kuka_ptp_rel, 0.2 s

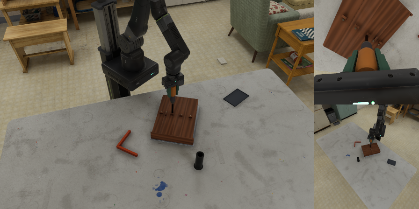R joints 0 33 105 0 42 18, 456 -68 225, 0 0 -100, -32 -95 0, 37. Torso joints 543. Base. Camera 1118 -838 1172, -50 49 -71, 72 69 -3

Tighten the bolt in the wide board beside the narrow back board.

GRIP(0.0)
